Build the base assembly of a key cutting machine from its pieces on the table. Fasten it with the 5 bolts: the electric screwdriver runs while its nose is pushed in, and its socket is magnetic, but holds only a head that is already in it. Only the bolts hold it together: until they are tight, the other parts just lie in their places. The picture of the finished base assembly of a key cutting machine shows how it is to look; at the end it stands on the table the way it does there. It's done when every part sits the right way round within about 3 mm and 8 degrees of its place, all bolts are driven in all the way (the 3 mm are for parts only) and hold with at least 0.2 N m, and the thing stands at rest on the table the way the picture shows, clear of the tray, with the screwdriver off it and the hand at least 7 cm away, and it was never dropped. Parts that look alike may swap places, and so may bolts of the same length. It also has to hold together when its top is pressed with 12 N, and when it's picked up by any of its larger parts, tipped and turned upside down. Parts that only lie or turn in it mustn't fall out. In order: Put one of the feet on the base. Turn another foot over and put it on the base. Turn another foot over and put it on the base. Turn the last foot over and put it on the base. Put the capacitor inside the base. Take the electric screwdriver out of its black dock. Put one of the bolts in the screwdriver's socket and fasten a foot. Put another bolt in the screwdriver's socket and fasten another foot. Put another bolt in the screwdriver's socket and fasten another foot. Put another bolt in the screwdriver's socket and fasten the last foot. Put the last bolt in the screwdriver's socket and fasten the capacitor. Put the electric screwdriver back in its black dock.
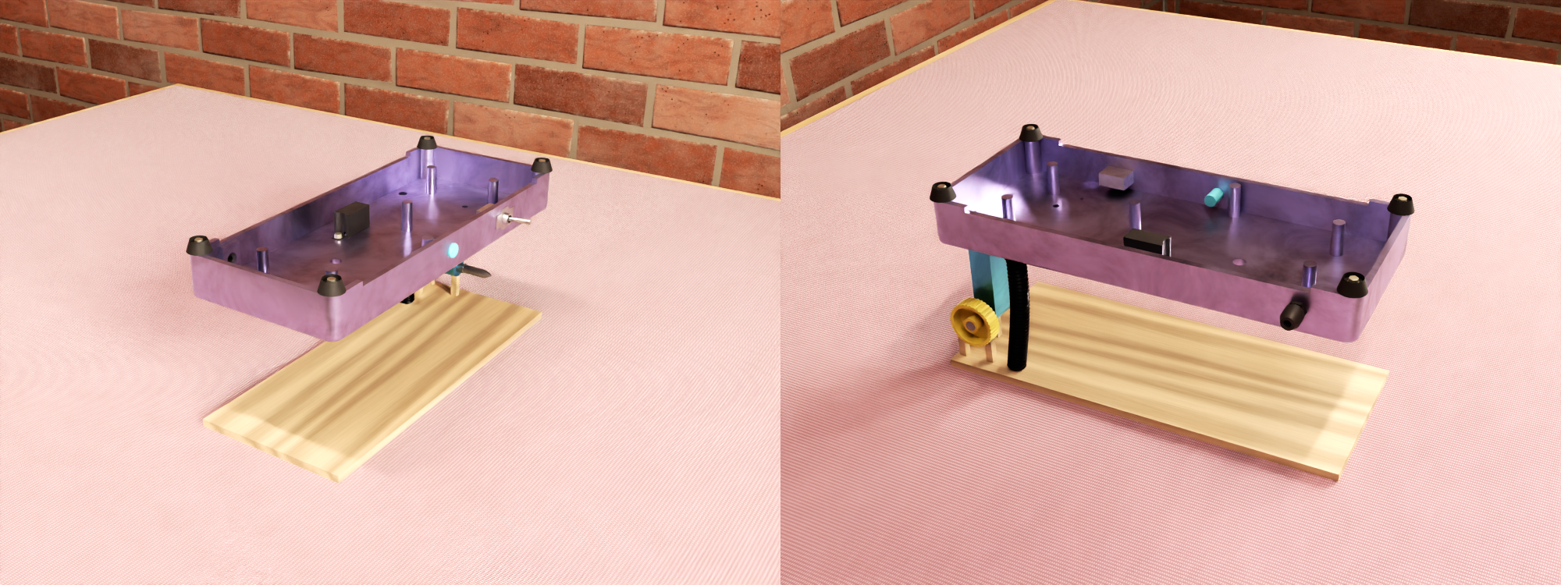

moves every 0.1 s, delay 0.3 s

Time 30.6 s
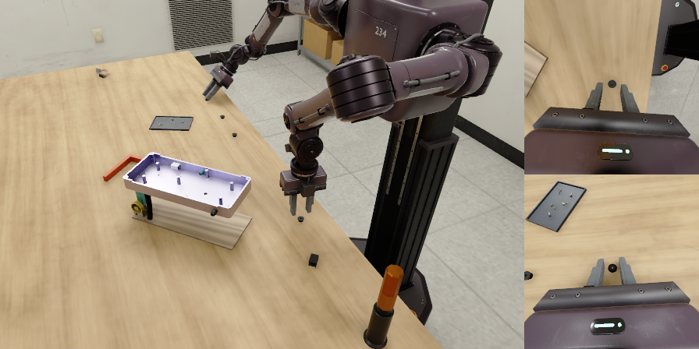C537 R444692637436571471459500591027e521592609 L527687456500600500597500525032e541571400

hold
hold
hold
hold
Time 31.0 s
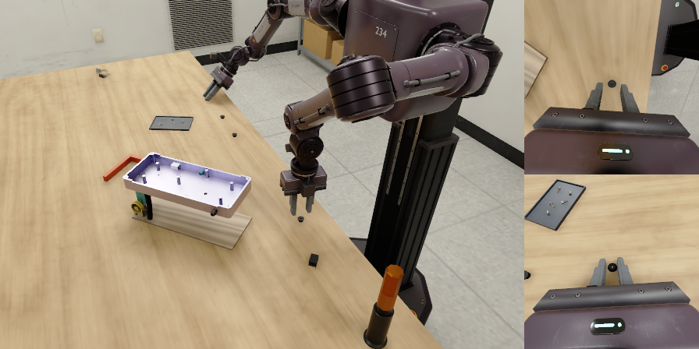C537 R444692637435570471459499591016e521592609 L527687456500600500597500525032e541571400

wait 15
R501494499e504493504
R501487498
R500479494e514472510
R500474484e520466512
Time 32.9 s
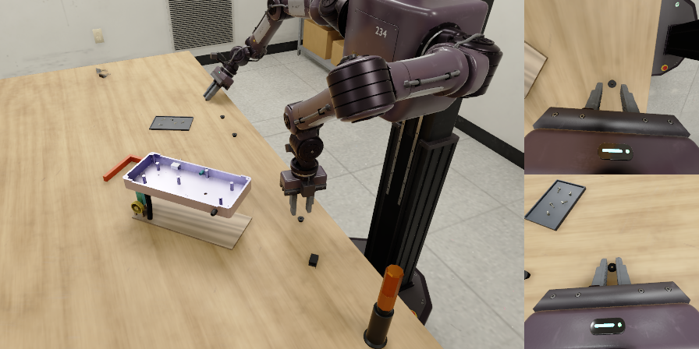C537 R444692636435570471459499591015e522591610 L527687456500600500597500525032e541571400

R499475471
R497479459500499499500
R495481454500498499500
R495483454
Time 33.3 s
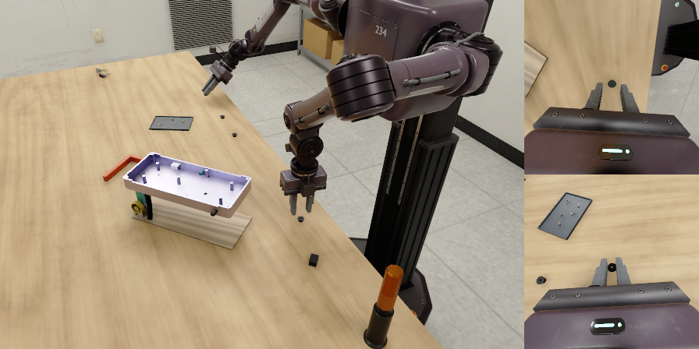C537 R443682630435570472459499591015e531577615 L527687456500600500597500525032e541570400

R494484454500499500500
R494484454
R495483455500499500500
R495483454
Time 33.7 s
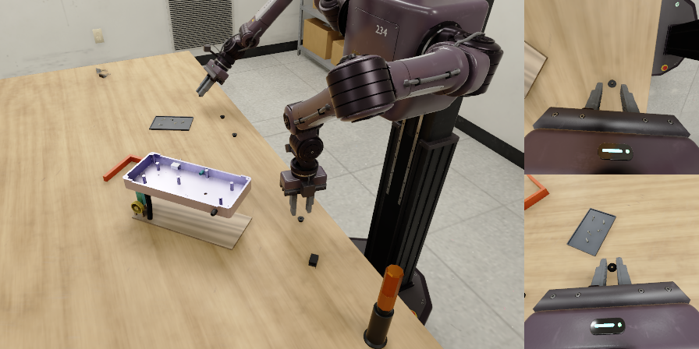C537 R440675609436571470457499590016e538570617 L527687456500600500597500525032e541570400

R495483453499499500500
R495483453499498500500
R495483454
R496483454500499500500
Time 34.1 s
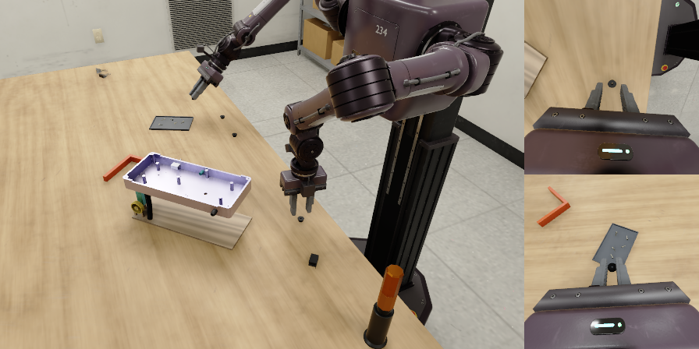C537 R438669591436571470457499590015e539568617 L527687456500600500597500525032e541570400

R497483454
R496484453500499500500
R496486453
R496487453500499500500
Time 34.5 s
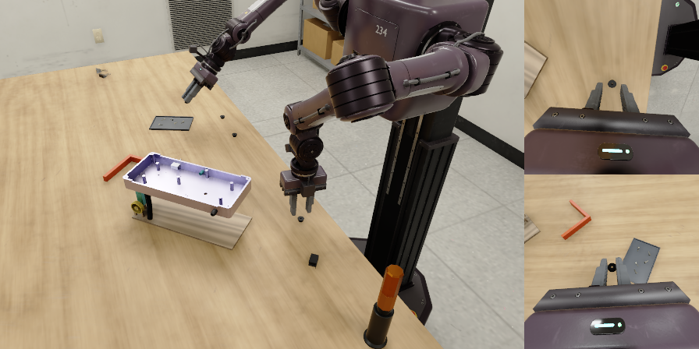C537 R435661568437571468455500589015e537570617 L527687456500600500597500525032e541570400

R496488453
R496489452500499500500
R496491451
R496493451500499500500
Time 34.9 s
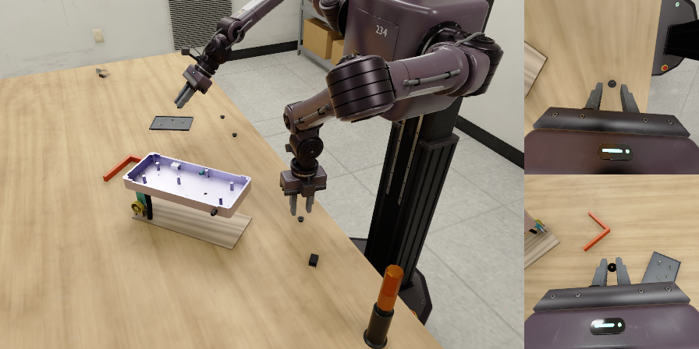C537 R432656550437571467454500589015e532573615 L527687456500600500597500525032e541570400

R495494451
R496495451500499500500
R496496451
R494495451500499501500
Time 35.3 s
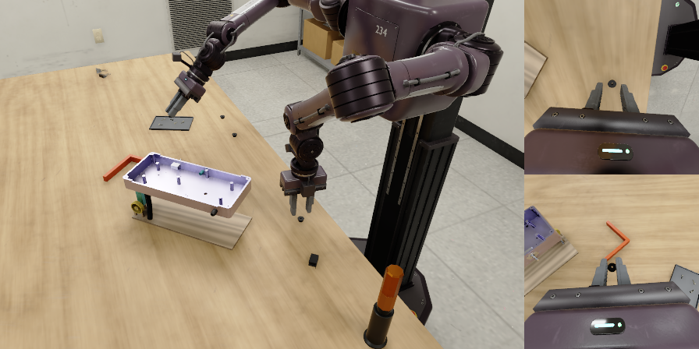C537 R429652525438571466452500588015e517583608 L527687456500600500597500525032e541570400

R495495452
R497493452500499500500
R496493452500499500500e473510463
R495494451500499500500
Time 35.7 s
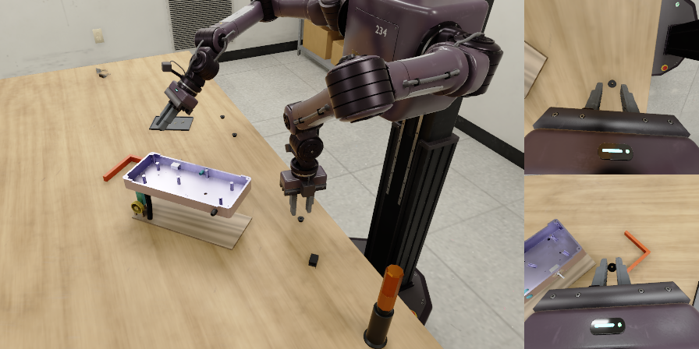C537 R426651506438571466451500587015e507590599 L527687456500600500597500525032e541570400

R494494450500499500500
R495494451
R495495455500499501500
R495498459
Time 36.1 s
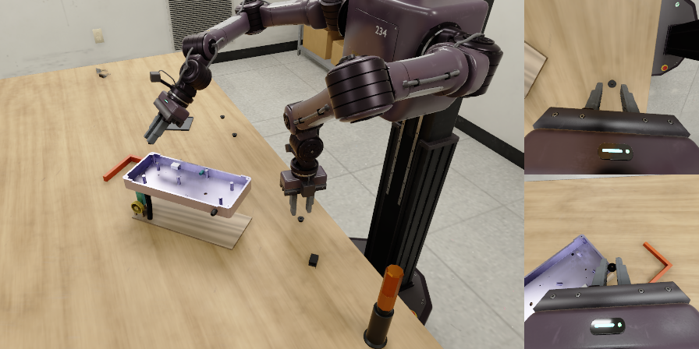C537 R423649482439571464450500586015e492596578 L527687456500600500597500525032e541570400

R495502470
R496506484
R497506495
hold
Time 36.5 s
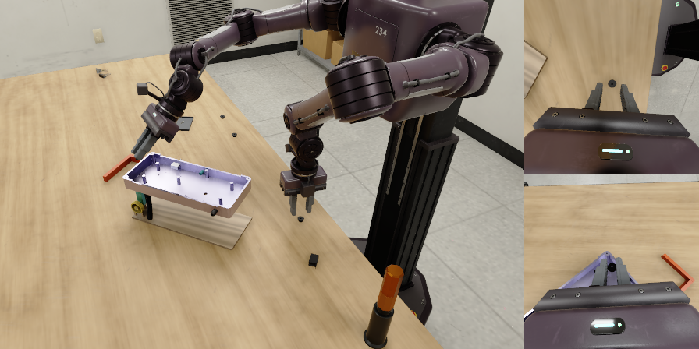C537 R420648465439571464449500586015e488598565 L527687456500600500597500525032e540570400

R501499500
hold
hold
hold
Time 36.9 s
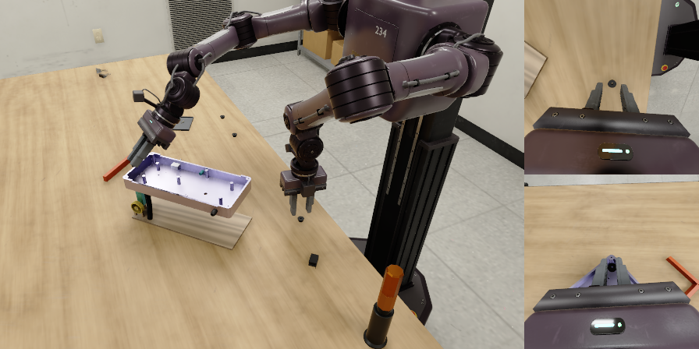C537 R419650463439571464449500586015e487599561 L527687456500600500597500525032e540570400

hold
R501499500
R498501498
R494504496
R490506493
R488508491
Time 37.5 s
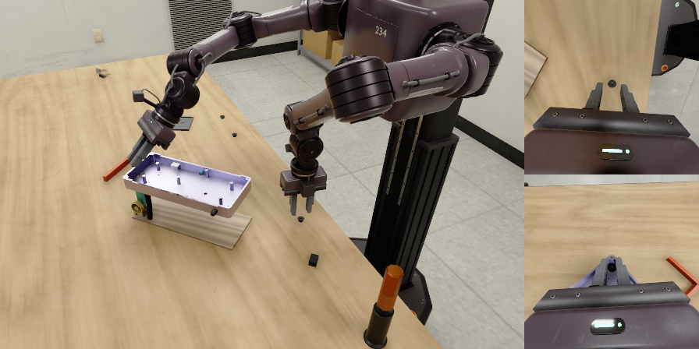C537 R419650462439571464449500586015e487599560 L527687456500600500597500525032e540570400

R490508493
R495506496
R499503498
hold
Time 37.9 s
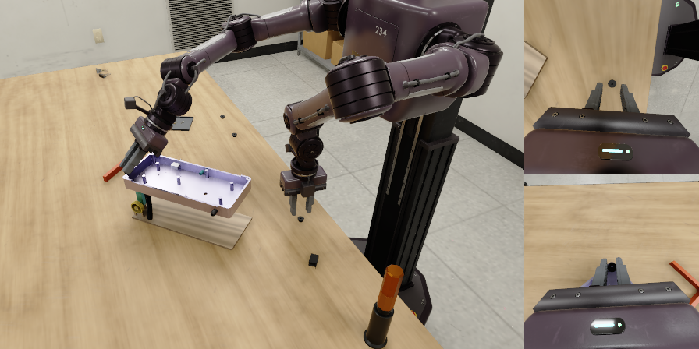C537 R414654459439571464449500586015e486599556 L527687456500600500597500525032e540570400

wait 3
R501500501
R501502500
R502503500
R502504500
